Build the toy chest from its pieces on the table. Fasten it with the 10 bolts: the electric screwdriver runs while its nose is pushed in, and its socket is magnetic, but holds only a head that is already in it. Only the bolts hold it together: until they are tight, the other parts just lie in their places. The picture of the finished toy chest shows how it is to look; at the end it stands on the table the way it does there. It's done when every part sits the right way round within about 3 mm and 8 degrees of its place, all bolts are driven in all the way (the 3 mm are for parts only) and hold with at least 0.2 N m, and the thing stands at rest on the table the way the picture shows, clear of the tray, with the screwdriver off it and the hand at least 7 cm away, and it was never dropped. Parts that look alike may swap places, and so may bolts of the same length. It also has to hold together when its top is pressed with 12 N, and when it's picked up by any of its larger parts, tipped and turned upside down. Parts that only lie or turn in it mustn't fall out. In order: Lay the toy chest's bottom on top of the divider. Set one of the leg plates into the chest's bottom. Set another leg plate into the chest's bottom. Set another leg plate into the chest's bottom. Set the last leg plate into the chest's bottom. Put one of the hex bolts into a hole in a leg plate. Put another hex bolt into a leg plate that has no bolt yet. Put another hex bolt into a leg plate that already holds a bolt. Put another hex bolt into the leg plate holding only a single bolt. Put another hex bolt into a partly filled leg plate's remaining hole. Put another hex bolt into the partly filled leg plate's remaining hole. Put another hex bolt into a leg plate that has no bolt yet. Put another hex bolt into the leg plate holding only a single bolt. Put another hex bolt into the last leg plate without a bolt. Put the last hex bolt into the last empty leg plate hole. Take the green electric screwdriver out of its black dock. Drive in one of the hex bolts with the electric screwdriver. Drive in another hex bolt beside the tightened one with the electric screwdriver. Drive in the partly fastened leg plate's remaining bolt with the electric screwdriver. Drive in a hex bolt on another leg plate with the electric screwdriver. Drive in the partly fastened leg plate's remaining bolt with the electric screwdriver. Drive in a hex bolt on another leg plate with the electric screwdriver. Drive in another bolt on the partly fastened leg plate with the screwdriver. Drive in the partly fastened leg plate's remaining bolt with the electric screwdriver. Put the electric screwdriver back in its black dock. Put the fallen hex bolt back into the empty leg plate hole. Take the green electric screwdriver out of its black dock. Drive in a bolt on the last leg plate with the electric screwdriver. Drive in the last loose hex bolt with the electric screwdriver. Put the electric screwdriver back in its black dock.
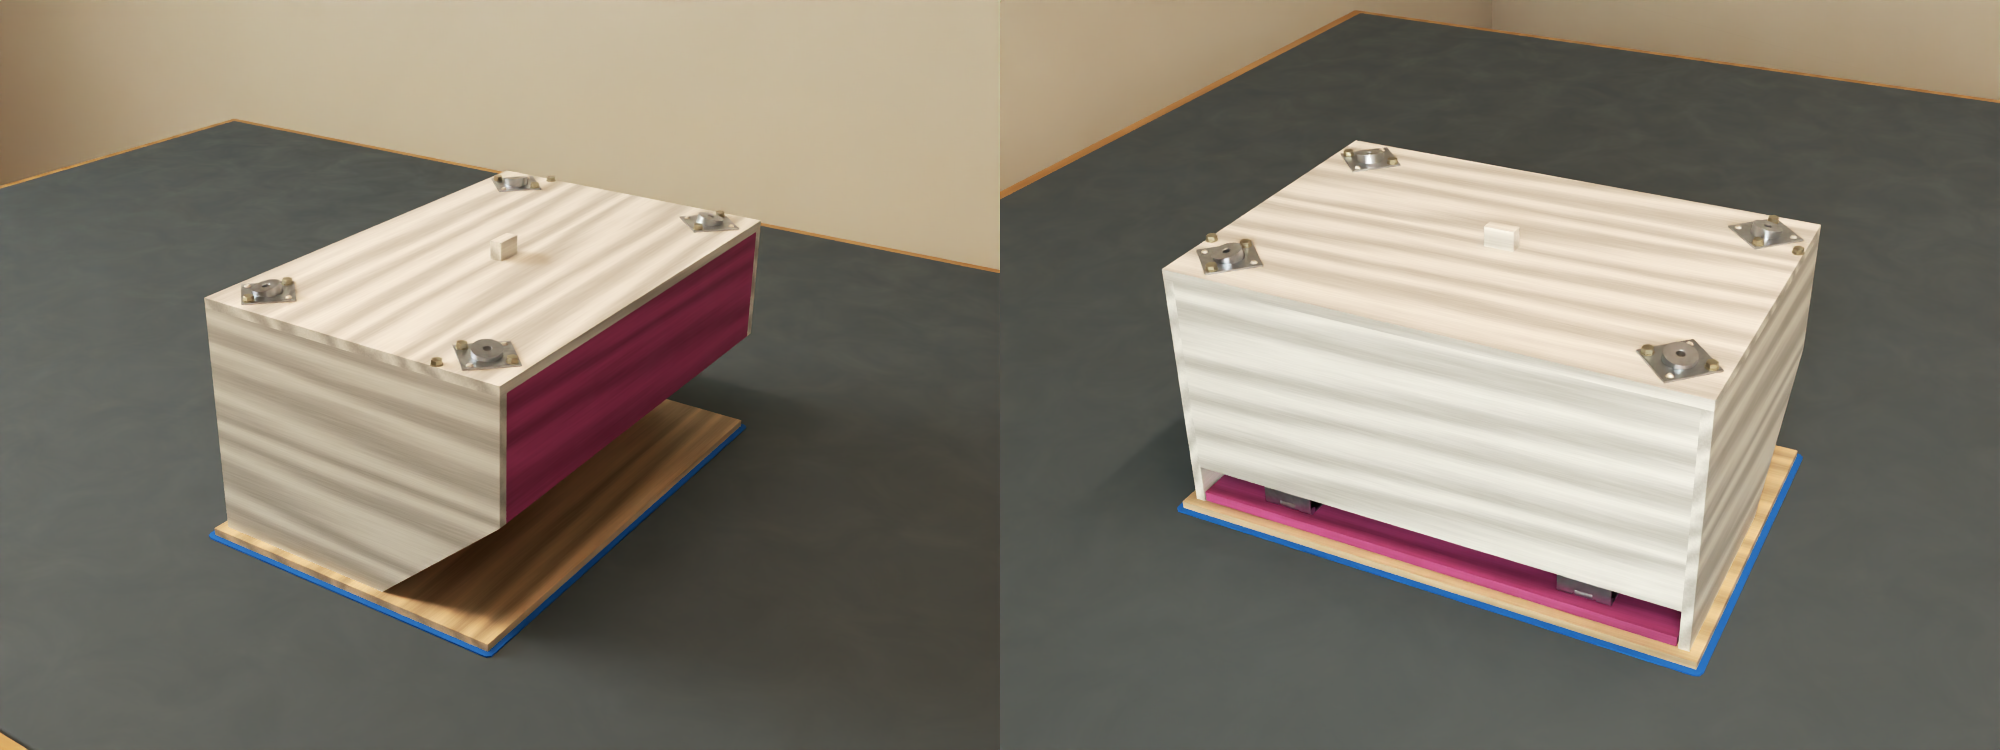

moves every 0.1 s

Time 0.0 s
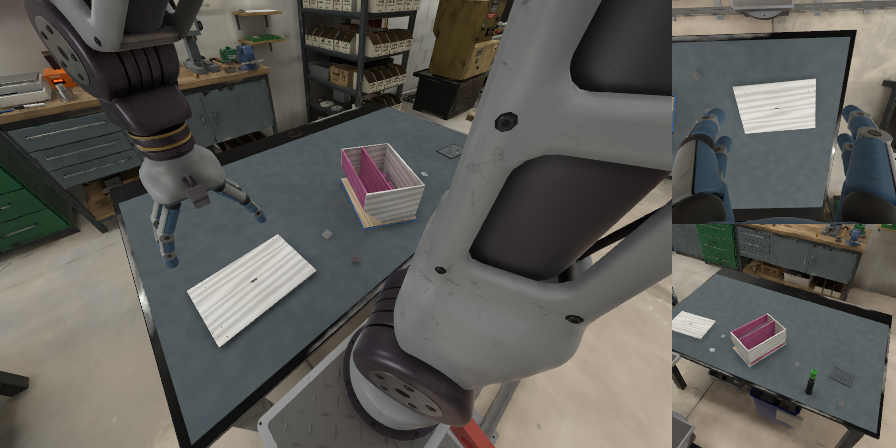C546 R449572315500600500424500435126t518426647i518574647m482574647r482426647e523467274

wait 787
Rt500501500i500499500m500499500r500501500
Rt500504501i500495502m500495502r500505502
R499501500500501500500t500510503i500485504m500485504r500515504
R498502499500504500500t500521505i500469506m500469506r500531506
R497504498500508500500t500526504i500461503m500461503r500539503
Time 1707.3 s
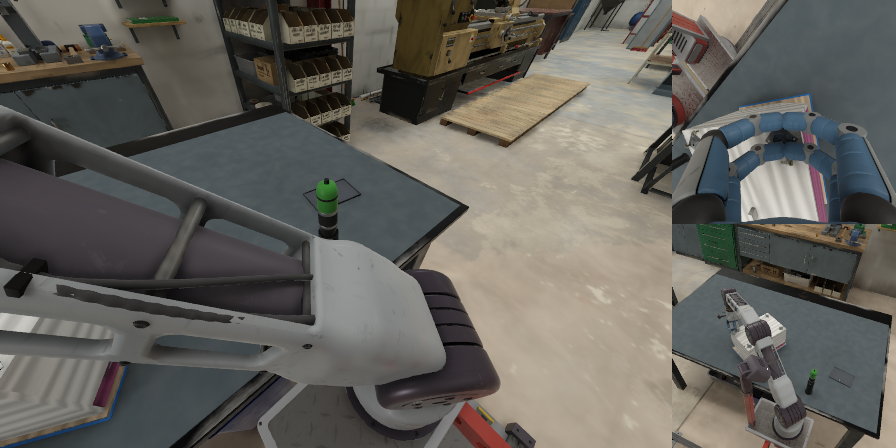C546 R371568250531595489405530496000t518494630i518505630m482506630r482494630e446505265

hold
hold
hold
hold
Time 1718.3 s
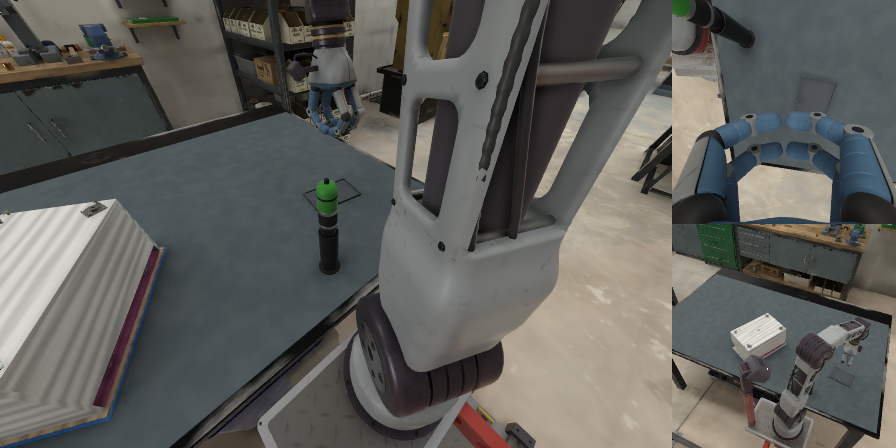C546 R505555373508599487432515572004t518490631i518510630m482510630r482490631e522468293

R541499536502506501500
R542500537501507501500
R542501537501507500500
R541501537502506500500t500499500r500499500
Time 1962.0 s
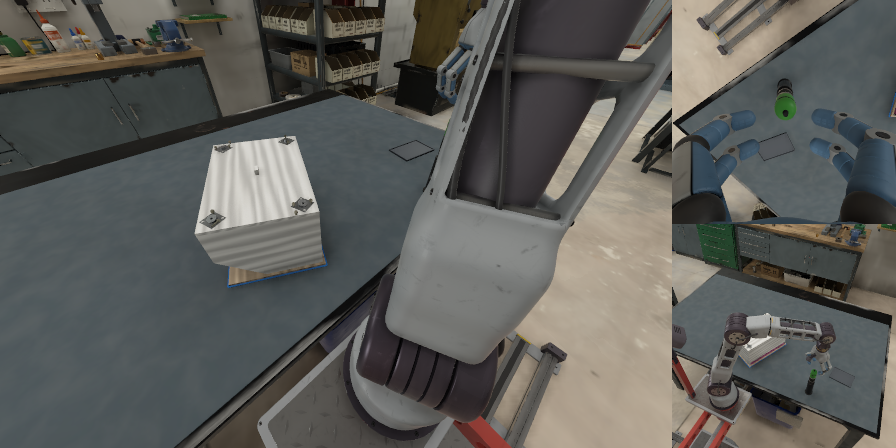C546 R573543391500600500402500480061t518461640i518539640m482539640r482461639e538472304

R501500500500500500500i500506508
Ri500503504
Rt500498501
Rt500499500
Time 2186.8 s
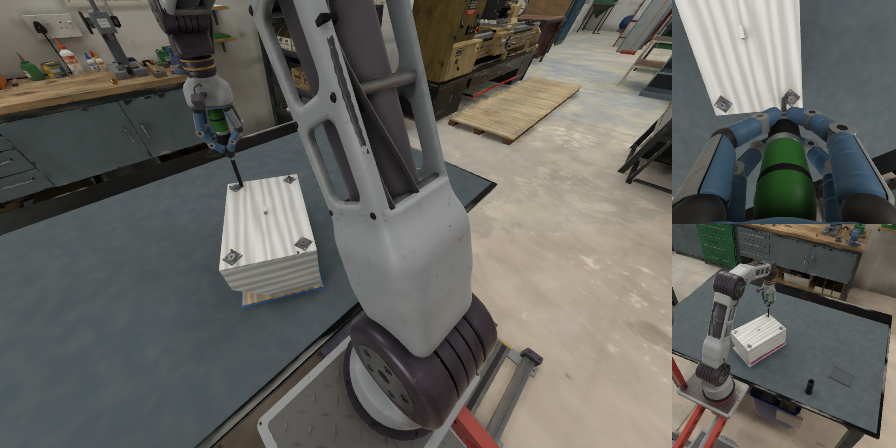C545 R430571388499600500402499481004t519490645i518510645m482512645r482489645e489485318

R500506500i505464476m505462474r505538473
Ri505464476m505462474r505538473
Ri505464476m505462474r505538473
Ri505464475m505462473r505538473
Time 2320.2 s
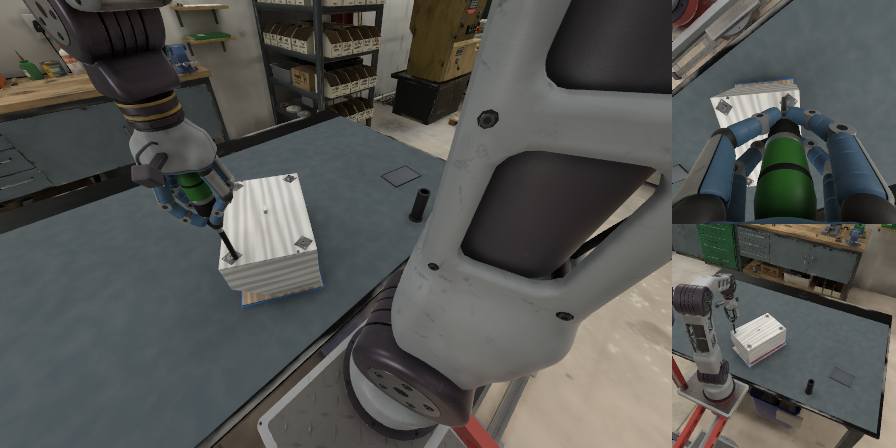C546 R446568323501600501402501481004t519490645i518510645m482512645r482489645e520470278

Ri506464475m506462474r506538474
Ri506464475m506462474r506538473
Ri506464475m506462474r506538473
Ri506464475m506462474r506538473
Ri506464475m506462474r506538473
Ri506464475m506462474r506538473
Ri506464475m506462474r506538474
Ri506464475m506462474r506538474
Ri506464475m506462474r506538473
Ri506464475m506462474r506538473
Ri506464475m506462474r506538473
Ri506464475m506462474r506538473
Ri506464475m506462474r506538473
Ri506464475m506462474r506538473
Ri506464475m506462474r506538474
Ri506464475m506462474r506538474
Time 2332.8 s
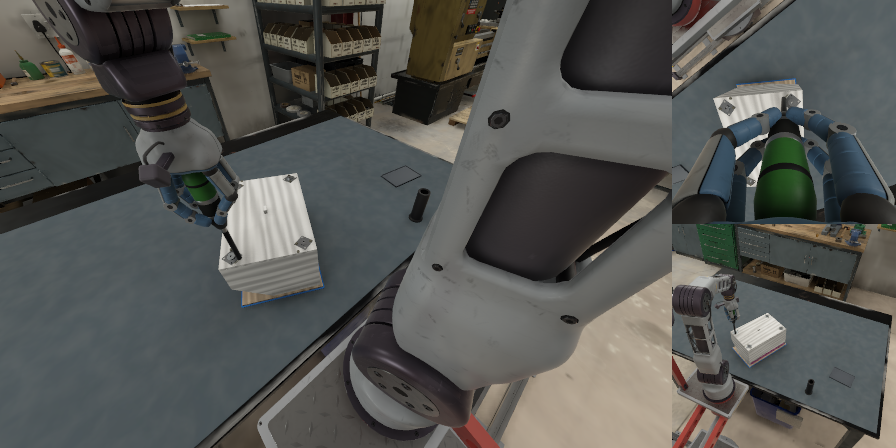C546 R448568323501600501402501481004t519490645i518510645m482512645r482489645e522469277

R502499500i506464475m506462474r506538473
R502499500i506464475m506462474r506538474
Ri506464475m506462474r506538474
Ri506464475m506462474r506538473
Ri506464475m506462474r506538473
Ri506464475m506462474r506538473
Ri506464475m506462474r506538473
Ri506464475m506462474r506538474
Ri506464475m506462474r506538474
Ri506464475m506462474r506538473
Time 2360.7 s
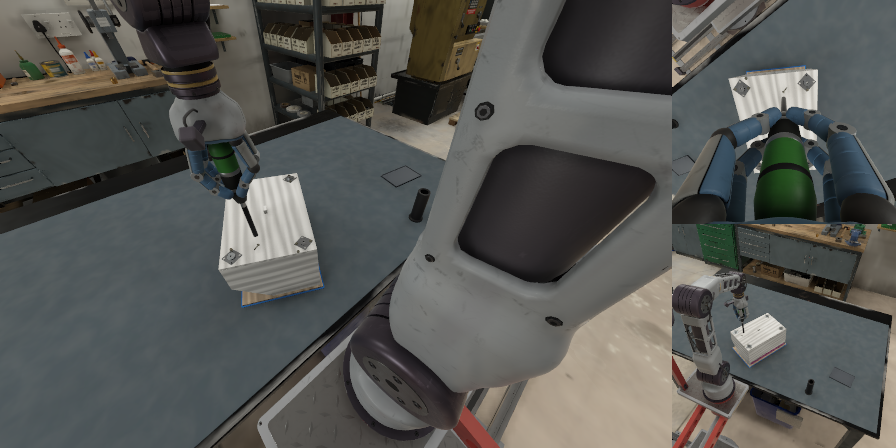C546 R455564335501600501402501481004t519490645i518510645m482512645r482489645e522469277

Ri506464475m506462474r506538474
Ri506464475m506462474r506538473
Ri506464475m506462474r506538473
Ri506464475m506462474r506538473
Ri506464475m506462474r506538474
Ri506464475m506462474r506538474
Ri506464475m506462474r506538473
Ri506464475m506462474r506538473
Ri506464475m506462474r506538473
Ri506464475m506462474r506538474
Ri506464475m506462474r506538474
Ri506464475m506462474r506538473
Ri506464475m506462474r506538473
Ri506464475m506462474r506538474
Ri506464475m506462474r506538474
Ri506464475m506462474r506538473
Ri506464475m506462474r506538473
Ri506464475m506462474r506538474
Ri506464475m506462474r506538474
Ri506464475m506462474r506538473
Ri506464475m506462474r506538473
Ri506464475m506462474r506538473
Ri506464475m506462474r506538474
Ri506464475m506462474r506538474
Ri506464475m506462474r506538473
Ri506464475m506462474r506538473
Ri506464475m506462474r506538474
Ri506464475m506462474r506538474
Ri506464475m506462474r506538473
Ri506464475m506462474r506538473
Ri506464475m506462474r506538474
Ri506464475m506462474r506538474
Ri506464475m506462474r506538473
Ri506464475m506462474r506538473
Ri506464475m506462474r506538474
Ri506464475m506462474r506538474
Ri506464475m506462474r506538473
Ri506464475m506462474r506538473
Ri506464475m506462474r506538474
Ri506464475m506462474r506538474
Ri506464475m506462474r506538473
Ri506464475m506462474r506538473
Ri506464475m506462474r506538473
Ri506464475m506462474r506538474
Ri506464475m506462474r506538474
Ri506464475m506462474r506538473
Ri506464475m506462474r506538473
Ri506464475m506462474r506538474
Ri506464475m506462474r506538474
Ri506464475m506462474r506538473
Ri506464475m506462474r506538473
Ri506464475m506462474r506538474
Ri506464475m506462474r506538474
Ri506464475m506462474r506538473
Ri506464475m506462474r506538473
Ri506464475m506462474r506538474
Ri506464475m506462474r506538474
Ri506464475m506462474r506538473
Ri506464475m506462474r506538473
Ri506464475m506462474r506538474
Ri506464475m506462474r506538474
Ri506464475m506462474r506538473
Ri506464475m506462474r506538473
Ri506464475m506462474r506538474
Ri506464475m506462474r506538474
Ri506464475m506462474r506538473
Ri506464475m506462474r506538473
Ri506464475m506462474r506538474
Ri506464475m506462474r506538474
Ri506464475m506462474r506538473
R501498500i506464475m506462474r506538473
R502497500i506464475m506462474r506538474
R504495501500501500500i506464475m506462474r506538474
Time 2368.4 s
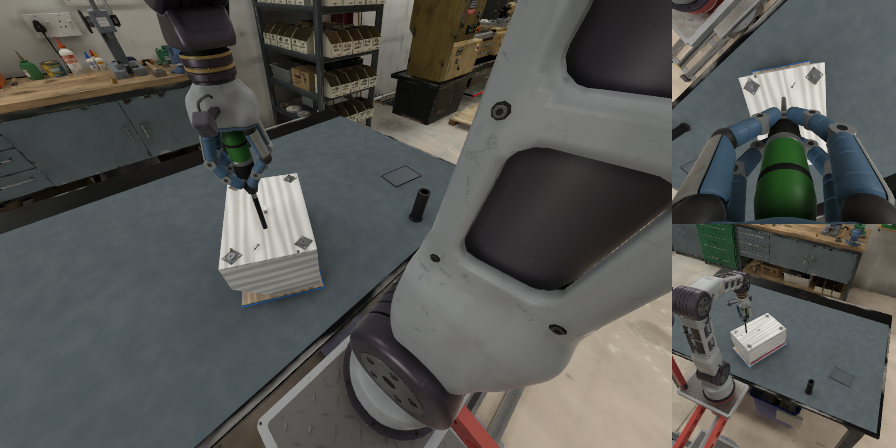C546 R462560339501600500400501490004t519490645i518510645m482512645r482489645e525469275

R543496522500515500500i506464475m506462474r506538474
R546499524501516500500t496525484i506464475m506462474r506538473
R547500525501515500500i506464475m506462474r506538473
R547501524501515500500i506464475m506462474r506538474
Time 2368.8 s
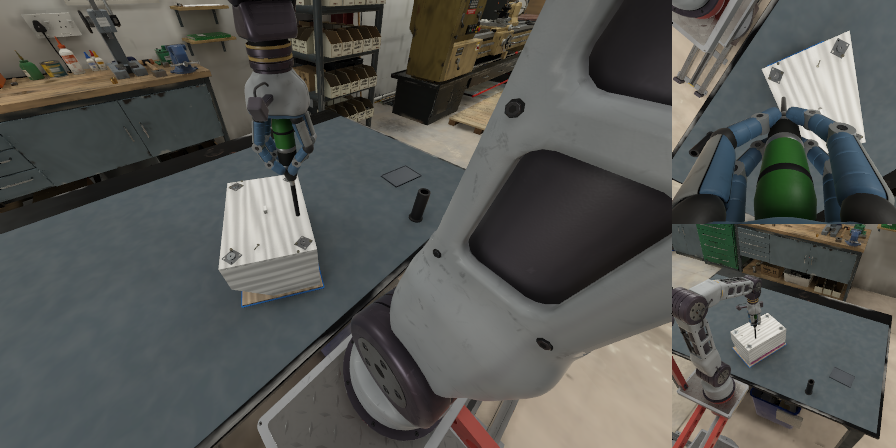C546 R480560348500600501401500511004t518490645i518510645m482512645r482489645e527470271

R547503525500514499500i506464475m506462474r506538474
R547505525500514499500i506464475m506462474r506538474
R547507527500514499500i506464475m506462474r506538474
R547507527501514500500i506464475m506462474r506538474
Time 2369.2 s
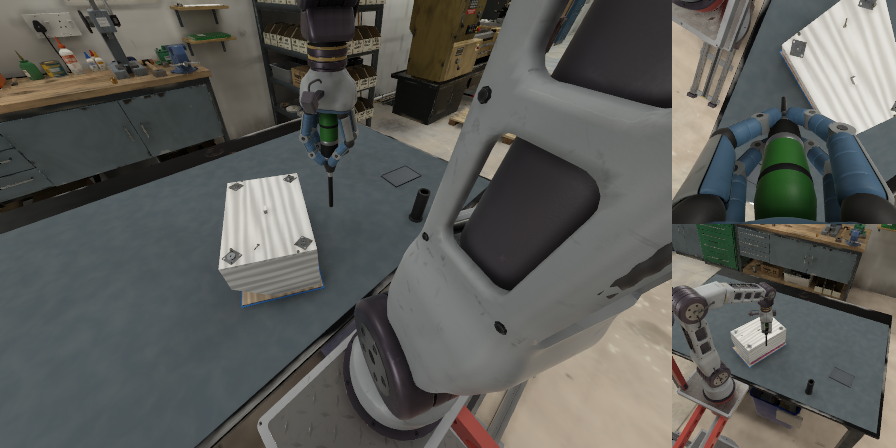C546 R498562358500600500405500531004t518490645i518510645m482512645r482489645e525469273

R547507526501514500500i506464475m506462474r506538474
R547506525501514499500i506464475m506462474r506538474
R547507524500514499500i506464475m506462474r506538474
R546508525500514499500i506464475m506462474r506538474
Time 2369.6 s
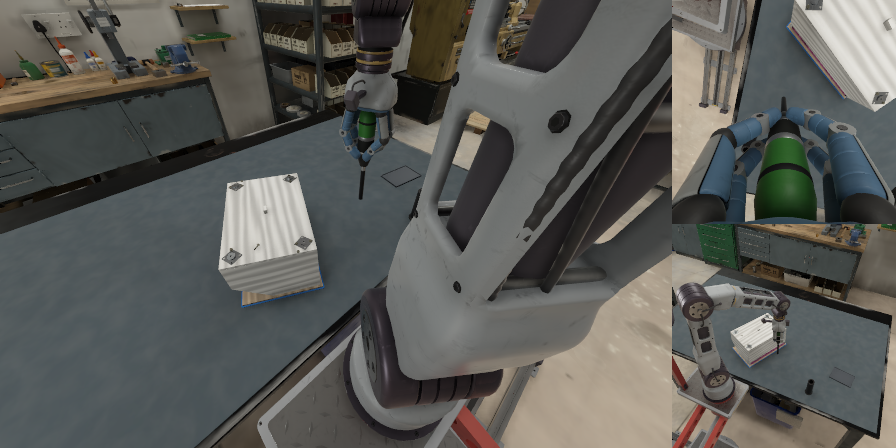C546 R517565369500600501413500549004t518490645i518510645m482512645r482489645e524469280

R547509526500514500500i506464475m506462474r506538474
R547508527501514500500i506464475m506462474r506538474
R547507526501514499500i506464475m506462474r506538474
R546506526501513499500i506464475m506462474r506538474
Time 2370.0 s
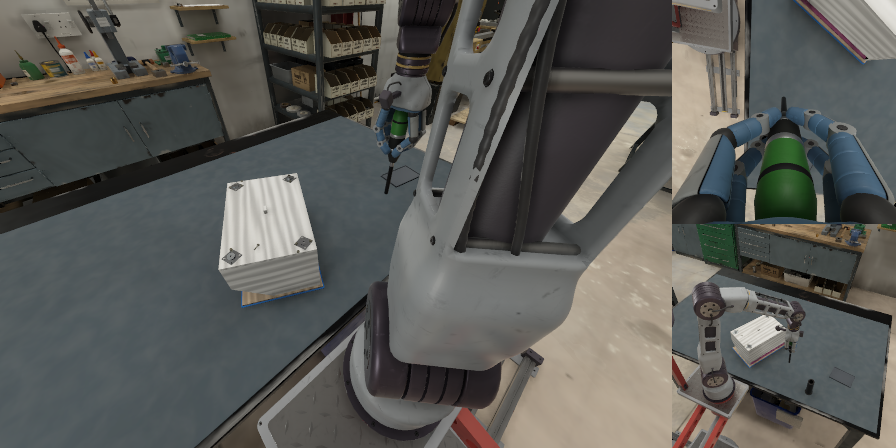C546 R536568379500600501424499565004t518490645i518510645m482512645r482489645e526471291

R546508526500514499500i506464475m506462474r506538474
R547509525500514500500i506464475m506462474r506538474
R546510524500514500500i506464475m506462474r506538474
R546509523501514500500i506464475m506462474r506538474
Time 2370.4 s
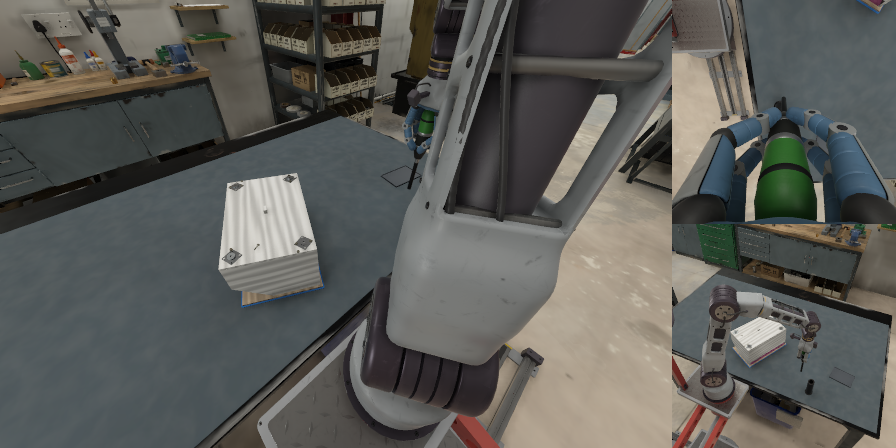C546 R555572389499600501437499578004t518490645i518510645m482512645r482489645e532474304

R542509522501514499500i506464475m506462474r506538474
R538508520501513499500i506464475m506462474r506538474
R530506516500510499500i506464475m506462474r506538474
R522505512500507500500i506464475m506462474r506538474
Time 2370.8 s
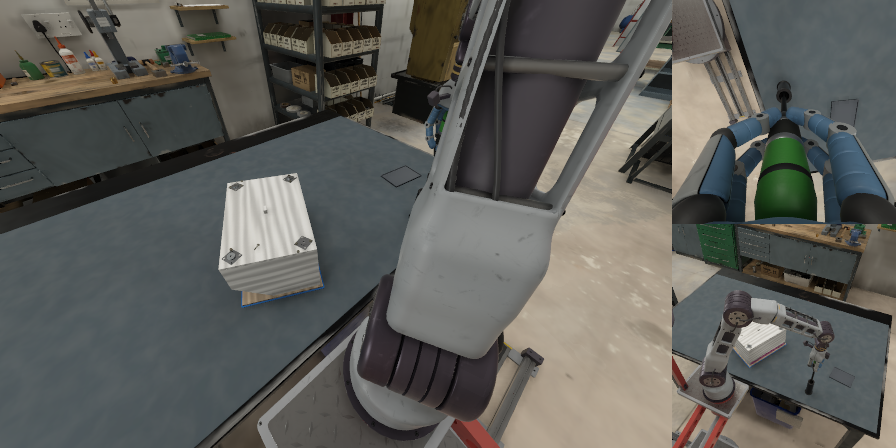C546 R570575397500600501452499588004t518490645i518510645m482512645r482489645e539478314

R513503508500504500500i506464475m506462474r506538474
R507501505i506464475m506462474r506538474
Ri506464475m506462474r506538474
Ri506464475m506462474r506538473
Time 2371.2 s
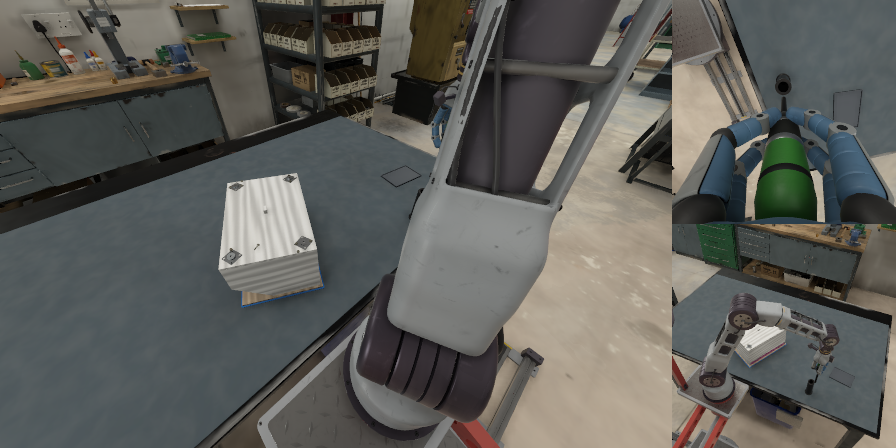C546 R574576399500600501455499589004t518490645i518510645m482512645r482489645e541479317

Ri506464475m506462474r506538473
Ri506464475m506462474r506538474
Ri506464475m506462474r506538474
Ri506464475m506462474r506538474
Rt497525485i506464475m506462474r506538473
Ri506464475m506462474r506538473
Ri506464475m506462474r506538474
Ri506464475m506462474r506538474
Ri506464475m506462474r506538474
Ri506464475m506462474r506538473
Ri506464475m506462474r506538473
Ri506464475m506462474r506538474
Ri506464475m506462474r506538474
Ri506464475m506462474r506538473
Ri506464475m506462474r506538473
Ri506464475m506462474r506538473
Ri506464475m506462474r506538474
Ri506464475m506462474r506538474
Ri506464475m506462474r506538473
Ri506464475m506462474r506538473
Ri506464475m506462474r506538473
Ri506464475m506462474r506538474
Ri506464475m506462474r506538474
Ri506464475m506462474r506538473
Ri506464475m506462474r506538473
Ri506464475m506462474r506538473
Ri506464475m506462474r506538473
Ri506464475m506462474r506538473
Ri506464475m506462474r506538473
Ri506464475m506462474r506538473
Ri506464475m506462474r506538473
Ri506464475m506462474r506538473
Ri506464475m506462474r506538473
Ri506464475m506462474r506538473
Ri506464475m506462474r506538473
Ri506464475m506462474r506538473
Ri506464475m506462474r506538474
Ri506464475m506462474r506538474
Ri506464475m506462474r506538473
Ri506464475m506462474r506538473
Ri506464475m506462474r506538473
Ri506464475m506462474r506538473
Ri506464475m506462474r506538473
Ri506464475m506462474r506538473
Ri506464475m506462474r506538473
Ri506464475m506462474r506538473
Ri506464475m506462474r506538474
Ri506464475m506462474r506538474
Ri506464475m506462474r506538473
Ri506464475m506462474r506538473
Ri506464475m506462474r506538473
Ri506464475m506462474r506538473
Ri506464475m506462474r505538473
Ri506464475m506462474r505538473
Ri506464475m506462474r505538473
Ri506464475m506462474r505538473
Ri506464475m506462474r505538474
Ri506464475m506462474r505538474
Ri506464475m506462474r505538473
Ri506464475m506462474r505538473
Ri506464475m506462474r505538473
Ri506464475m506462474r505538473
Ri506464475m506462474r505538473
Ri506464475m506462474r505538473
Ri506464475m506462474r505538473
Ri506464475m506462474r505538474
R500500499i506464475m506462474r505538474
R498500499i506464475m506462474r505538473
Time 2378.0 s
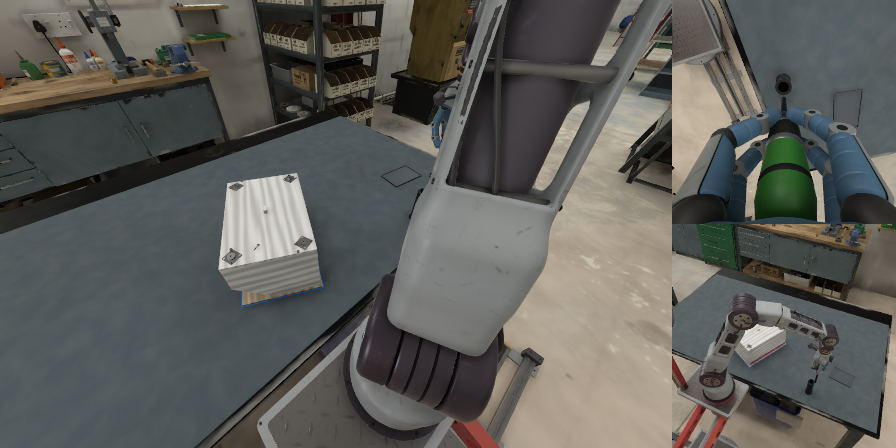C546 R574577399500600501455499589004t518490645i518510645m482512645r482489645e541479317

R495501498i506464475m506462474r505538473
R491503496i506464475m506462474r505538473
R490506494i506464475m506462474r505538473
R490510494i506464475m506462474r505538473
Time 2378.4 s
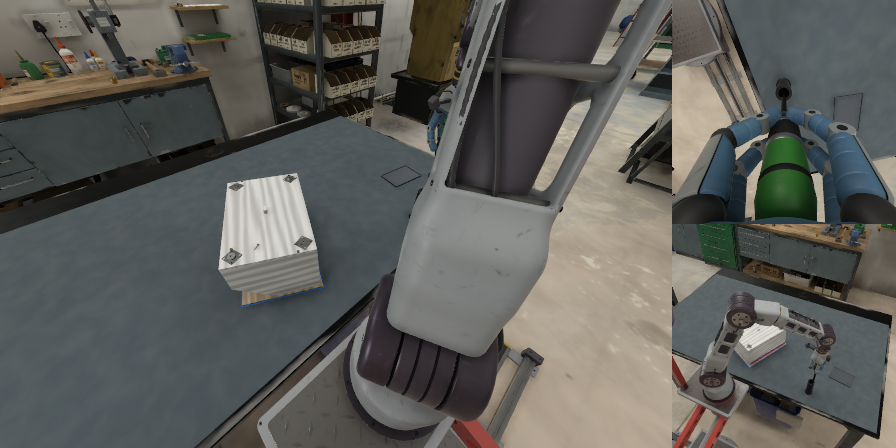C546 R571579397500600501455499589004t518490645i518510645m482512645r482489645e540479316

R492513496i506464475m506462474r505538474
R495518497i506464475m506462474r505538474
R499521498i506464475m506462474r505538473
R500525499i506464475m505462474r505538473
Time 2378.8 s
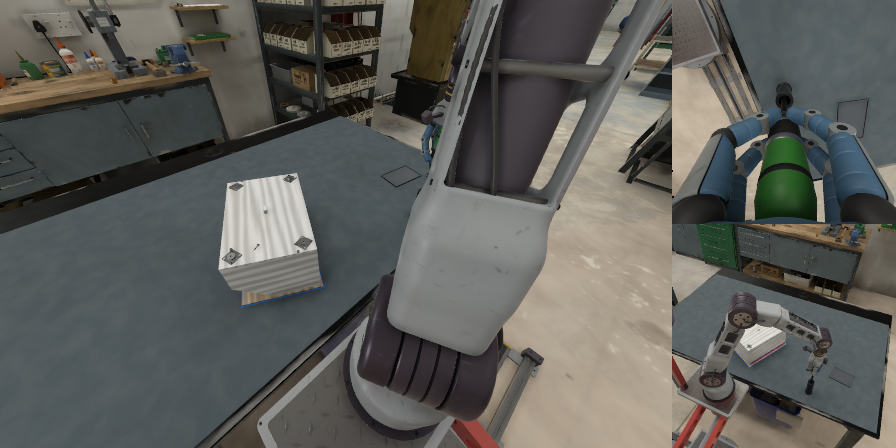C546 R569586396500600501455499589004t518490645i518510645m482512645r482489645e540479317

R501527500i506464475m505462474r505538473
R500530500i506464475m505462474r505538473
R500530500i506464475m505462474r505538473
R499528500i505464475m505462474r505538473
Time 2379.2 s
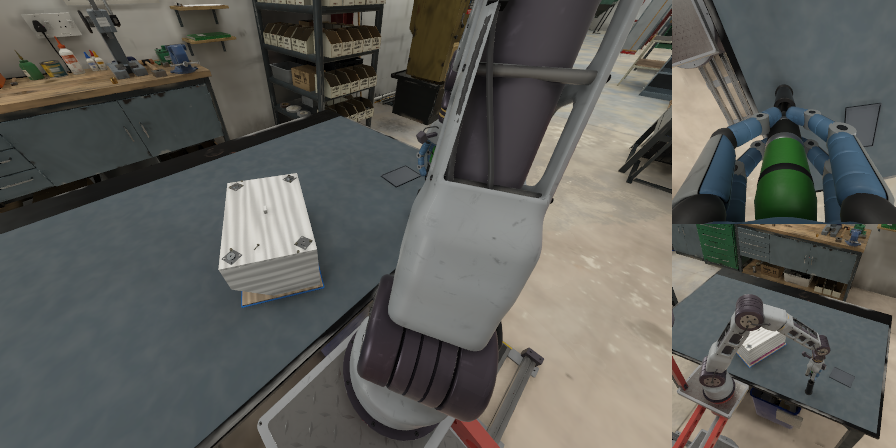C546 R569599396500600501455499589004t518490645i518510645m482512645r482489645e542482322

R500522500i505464475m505462474r505538473
R500514500i505464475m505462474r505538473
R500507499i505464475m505462474r505538473
R500503499i505464475m505462474r505538473
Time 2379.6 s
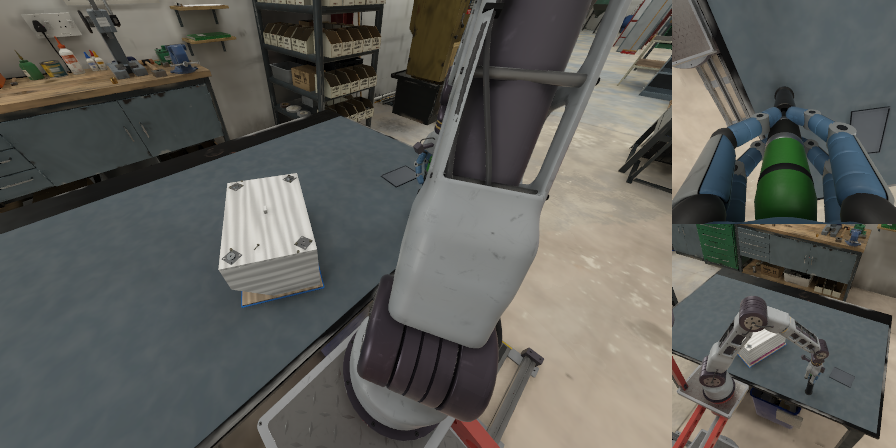C546 R569604396500600501455499589004t518490645i518510645m482512645r482489645e543484326

R500500500i505464475m505462474r505538473
Ri505464475m505462474r505538473
Ri505464475m505462474r505538473
Ri505464475m505462474r505538473
Ri505464475m505462474r505538473
Ri505464475m505462474r505538473
Ri505464475m505462474r505538474
Ri505464475m505462474r505538474
Ri505464475m505462474r505538473
R500500500i505464475m505462474r505538473
R500502500i505464475m505462474r505538473
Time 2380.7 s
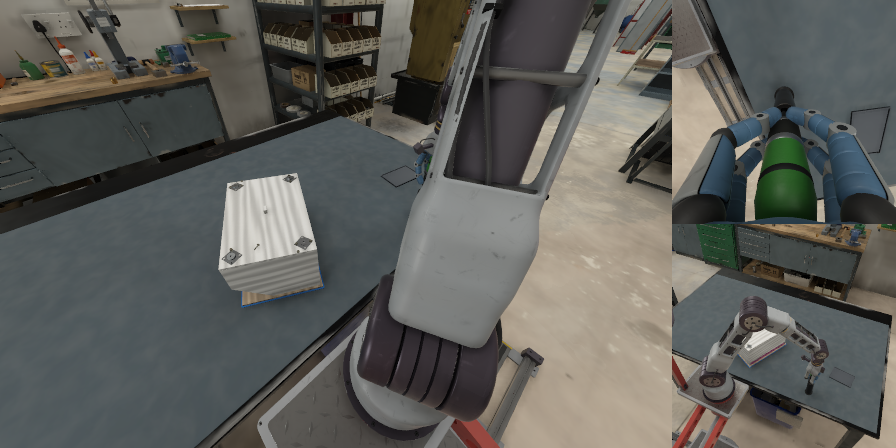C546 R569605396500600501455499589004t518490645i518510645m482512645r482489645e543484326

R499503500i505464475m505462474r505538473
R499504500i505464474m505462474r505538473
R500504500i505464474m505462474r505538473
R501505500i505464475m505462474r505538473
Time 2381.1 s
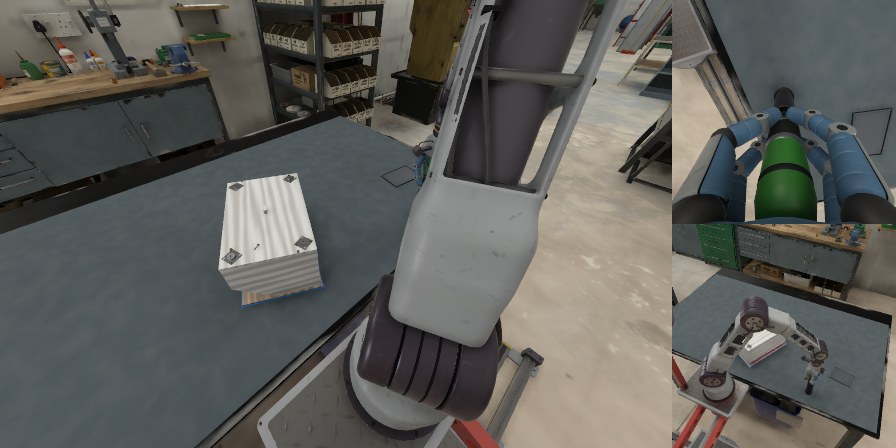C546 R569607396500600501455499589004t518490645i518510645m482512645r482489645e543485327

R500505500i505464475m505462474r505538473
R499505500i505464475m505462474r505538473
R499504500i505464474m505462474r505538473
R500503500i505464474m505462474r505538473
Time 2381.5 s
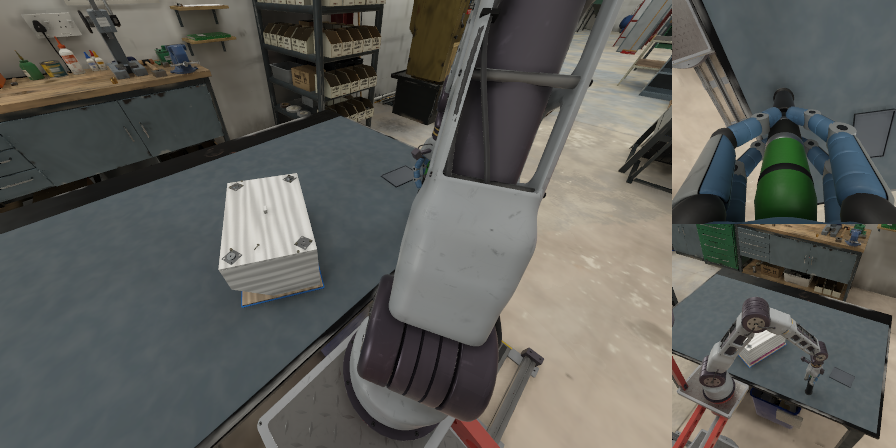C546 R569609397500600501455499589004t518490645i518510645m482512645r482489645e544485328

R500499500i505464475m505462474r505538474
Ri505464475m505462474r505538473
Ri505464475m505462474r505538473
Ri505464475m505462474r505538473
Ri505464475m505462474r505538473
Ri505464475m505462474r505538473
Ri505464475m505462474r505538473
Ri505464475m505462474r505538473
Ri505464475m505462474r505538473
Ri505464475m505462474r505538473
Ri505464475m505462474r505538473
R500500500t498523487i502467478m502465478r502535477
Rt499511495i503483492m503483492r503518492
Rt499500500i500499500m500499500r500501500
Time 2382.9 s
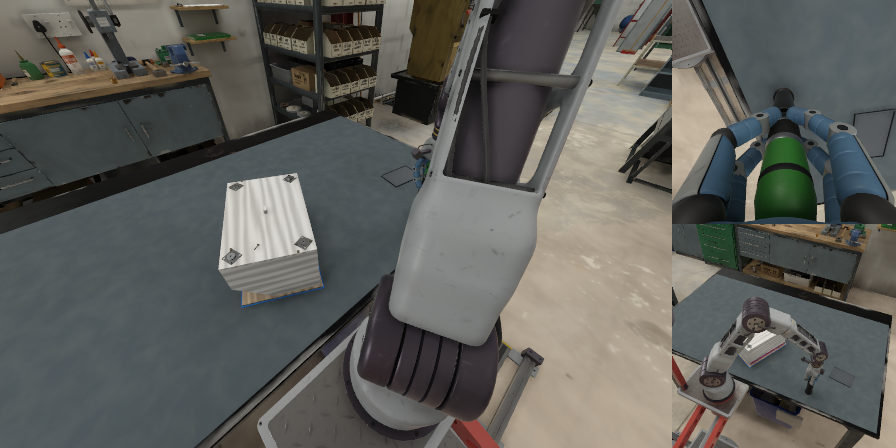C546 R569608397500600501455499589005t519490645i518511645m482512645r482488645e544485328

Rt499499500i500501500m500501500r500499500
hold
Rt499499499m500501499
Rt499498500i500501500m500502500r500499500
Rt499493500i500507500m500506500r500494500
Rt499487501i500513501m500512501r500488501
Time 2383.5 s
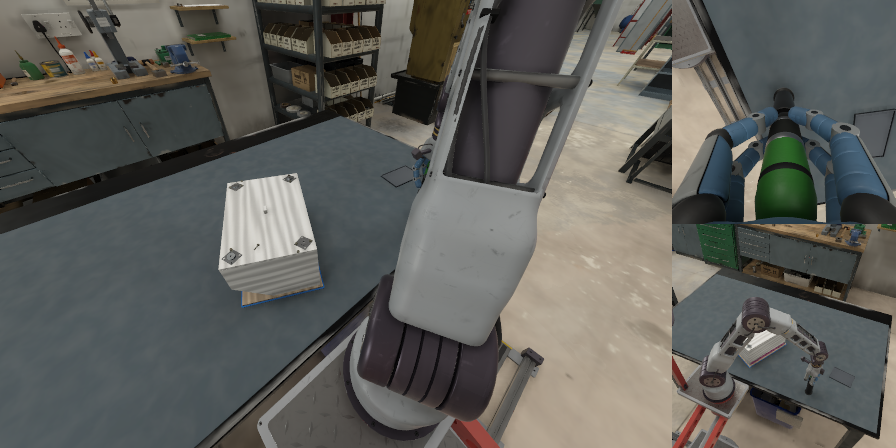C546 R569608397500600501455499589015t518484645i518515645m482515645r482484645e544485328

Rt499482501i500519501m500518501r500482501
Rt500485501i500519501m500520501r500483501
Rt500489500m500513500r500487500
Rt500493500i500508500m500508500r500492500
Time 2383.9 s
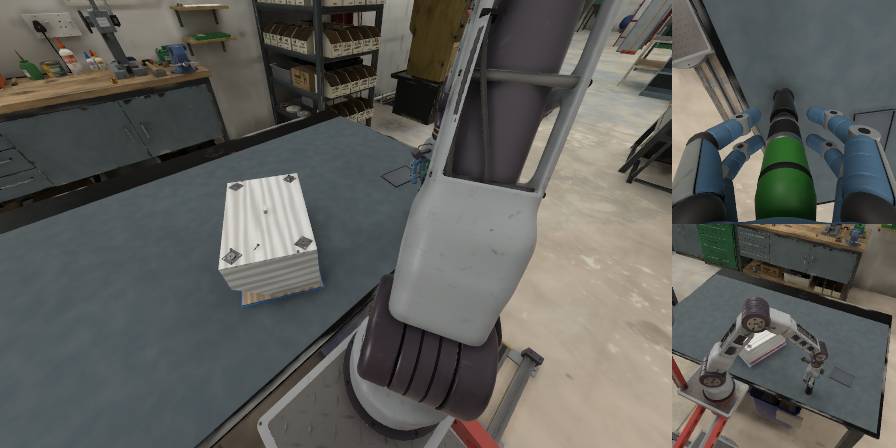C546 R569608397500600501455499589053t518466646i518535646m482535646r482466646e544485328

Rm500503500
Rm500501500
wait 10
R500499499
R500495499
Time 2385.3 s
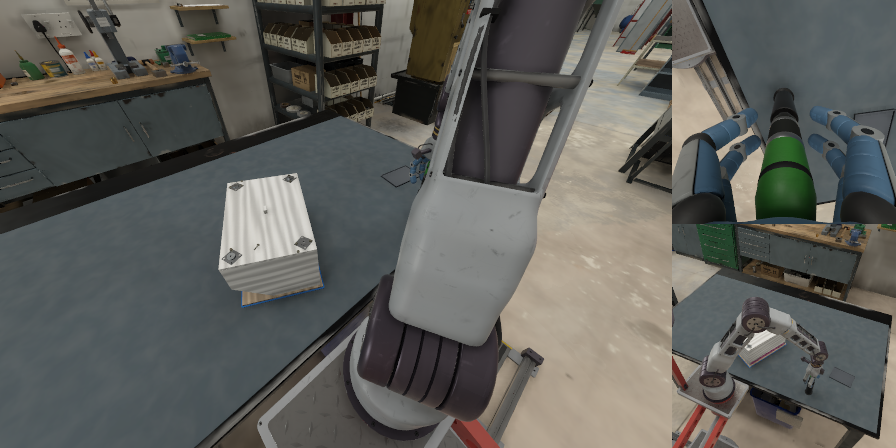C546 R569608396500600501455499589058t518463646i518537646m482537646r482463646e544485328

R501488500
R501480501
R501471500
R500465499
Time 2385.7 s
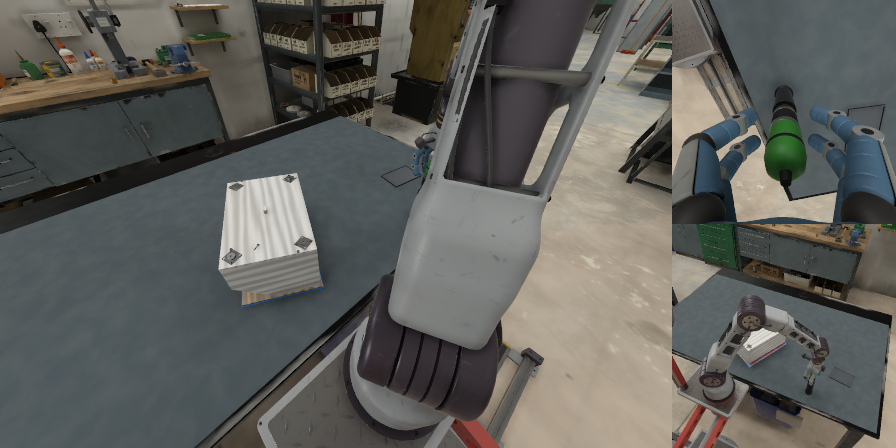C546 R569599396500600501455499589058t518463646i518537646m482537646r482463646e542483324

R500462499
R499461501
R499463502
R500467501
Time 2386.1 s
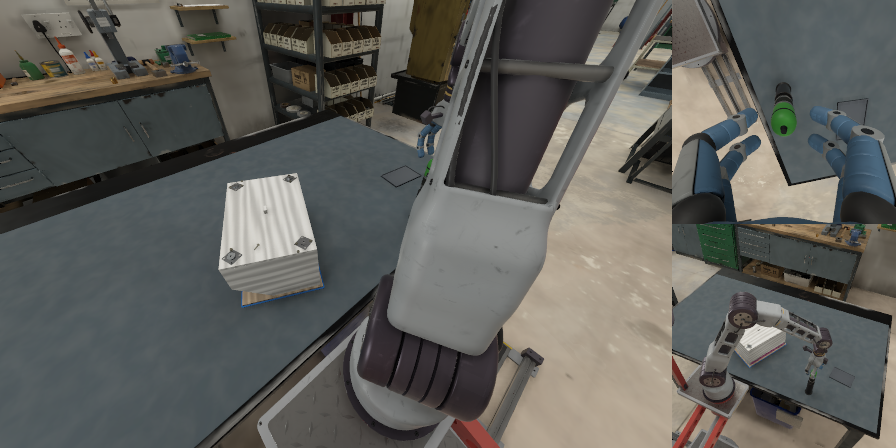C546 R569584397500600501455499589058t518463646i518537646m482537646r482463646e540479317

R501474500500501500500
R501483500
R500491500500500500500
hold
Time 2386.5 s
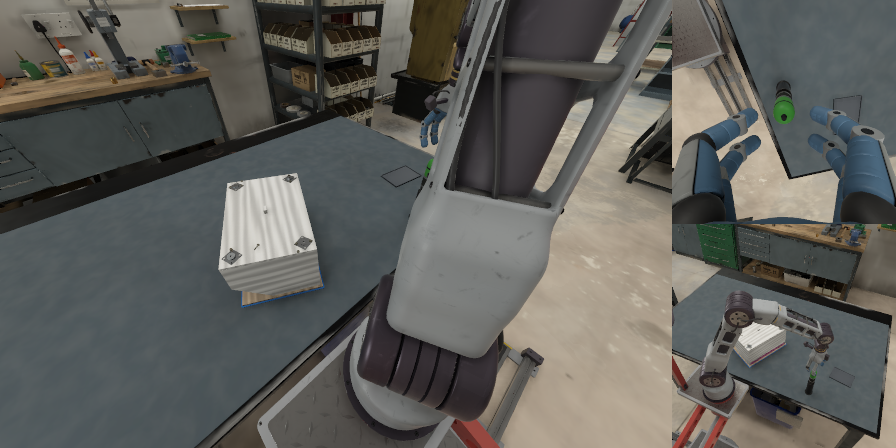C546 R569577396500600501456499590058t518463646i518537646m482537646r482463646e539478314

hold
hold
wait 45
Rt500496501i500504501m500504501r500496501
Rt500485503i500515503m500515503r500485503
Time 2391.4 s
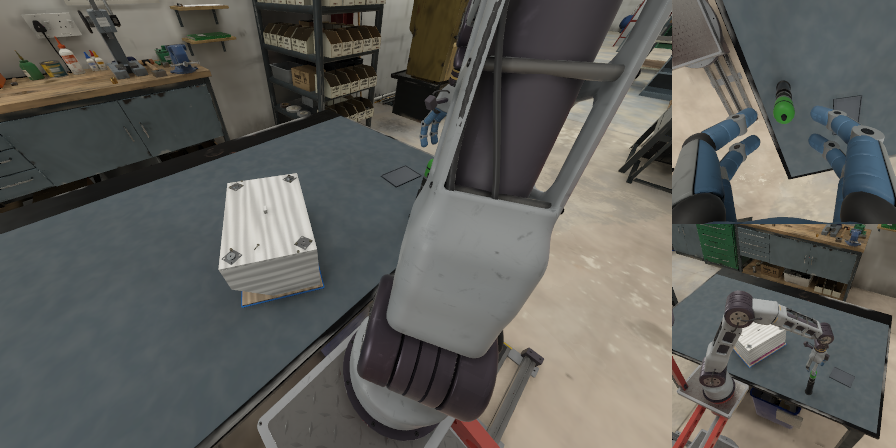C546 R569578396500600501456499590062t518461647i518539647m482539647r482461647e539478314

Rt500476503i500527502m500527502r500473502
Rt500472500i500531499m500531499r500469499
Rt501478497i500523497m500523497r500477497
hold
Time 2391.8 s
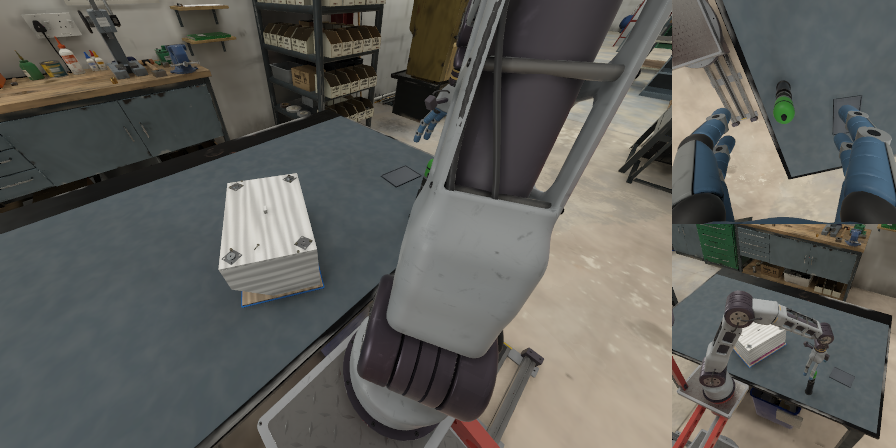C546 R569578396500600501456499590126t518430647i518572647m482572647r482428647e539478314

Rt500494499i500504499r500496499
hold
Rt500499500
hold
hold
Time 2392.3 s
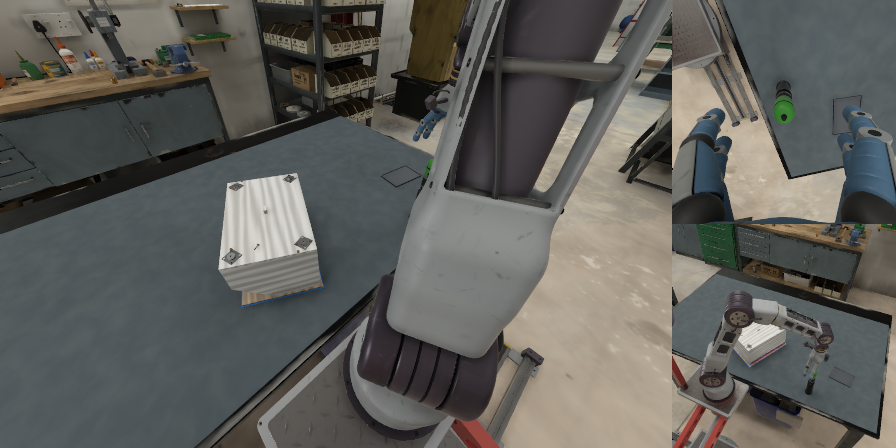C546 R569578396500600501456499590126t519426647i518574647m482574647r482426647e539478314

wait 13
Rt500501500i500499500m500499500r500501500
R499500500t500503501i500496502m500496502r500504502
R499499500t500508503i500488504m500487504r500513504
R497498500500502500500t500518505i500473506m500472506r500527506
R495497501500504500500t500528505i500458504m500458504r500542504
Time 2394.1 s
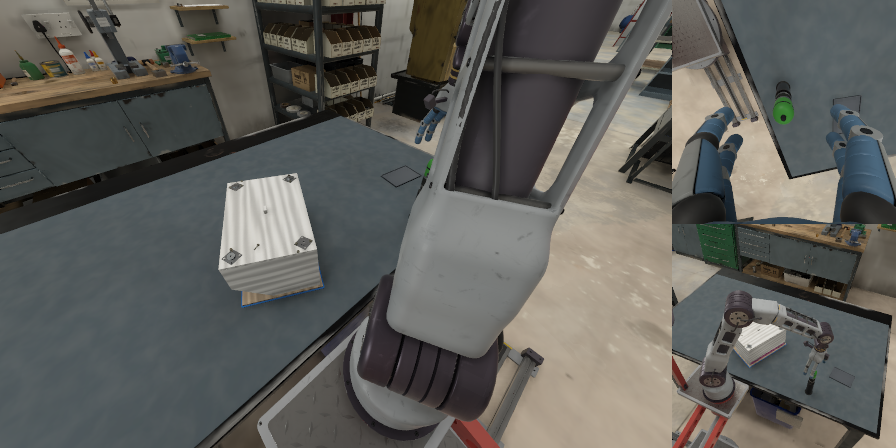C546 R568577397500600501457499590100t519440651i518555652m482555652r482445652e538478314

R491496502500506500500t500526502i500460500m500460500r500540500
R487496503500509500500t500524498i500464494m500465494r500536494
R481495503500512500500t500513496i500483494m500483494r500517494
R477496502500515500500t500478495i500529496m500529496r500471496
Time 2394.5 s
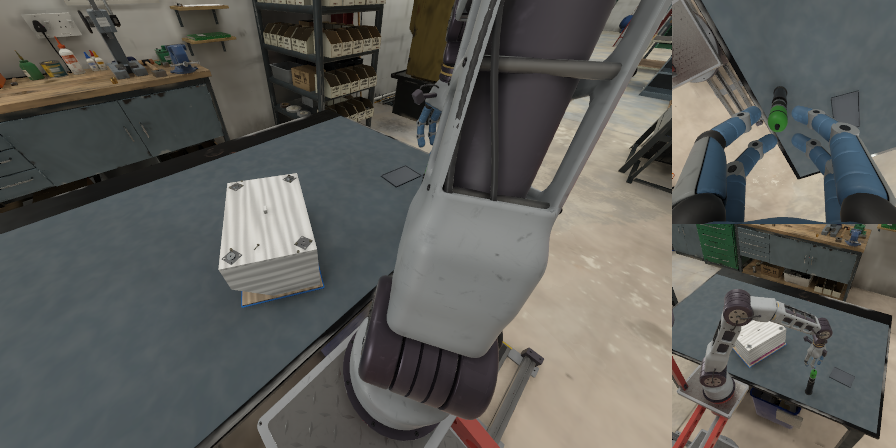C546 R562575398500600501470499595035t519466650i518517648m482517647r482483647e537477313

R474495501500517500500t500474497
R471495500500518500500t500487498i500524499m500525499r500475499
R467494499500519500500t500506498i500507498r500493498
R465494498500521501500t500505499i500501499m500501499r500499499
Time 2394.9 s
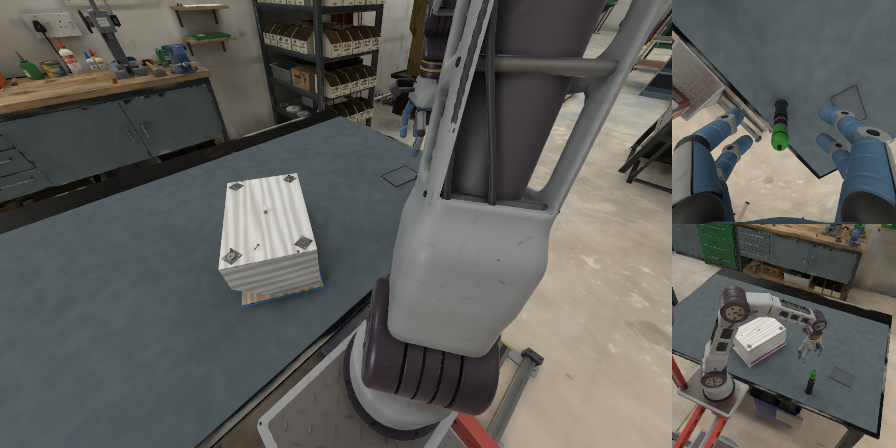C546 R550573397501600501495499600081t519450647i518547647m482547647r482453647e532476311

R464495496500522501500t500505499i500498499m500497499r500503499
R463495494501523500500t500506500i500495497m500495498r500506497
R460496491500523500500t500509495i500491492m500492493r500509492
R459496488500524501500t500511491i500494495m500494494r500506494
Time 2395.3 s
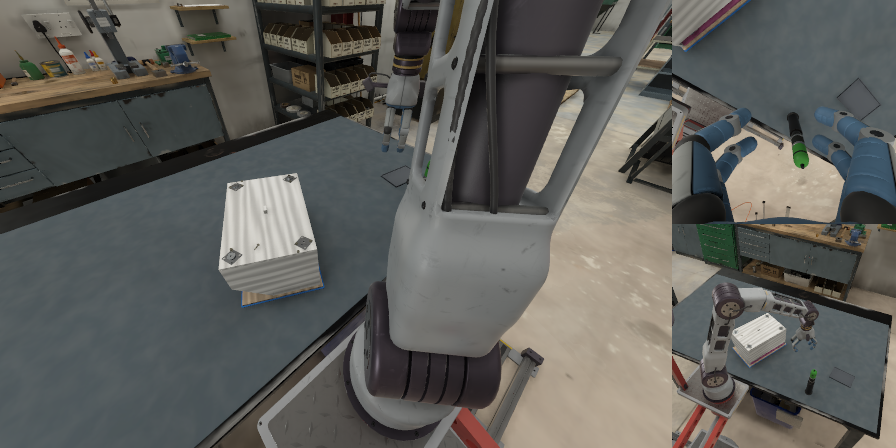C546 R535571394501600501527499596065t519458644i518540642m482540643r482461642e527474307

R459496486500525501500t500510487i500494492m500494491r500505491
R459496485500526500500t500507491i500495493m500495493r500504493
R458496484500526500500t500504493i500493491m500493491r500507492
R458497482500526501500t500506496i500492494m500492494r500509495
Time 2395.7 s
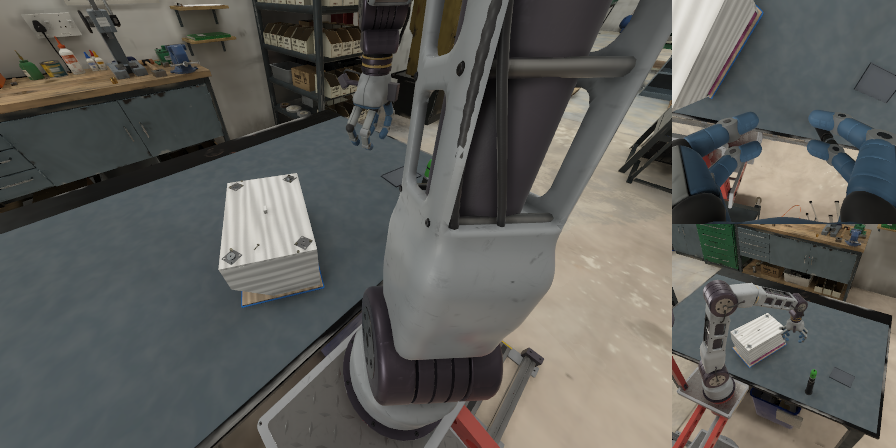C546 R518570388501600501559498581048t519468632i518532632m482532633r482468632e523473301

R459496480501526501500t500506498i500490497m500491497r500510497
R461498479500526501500t500505499i500490499m500490499r500510499
R462498478500526501500t500504500i500489500m500489500r500510500
R462499477500527501500t500504500i500495500m500489500r500510500
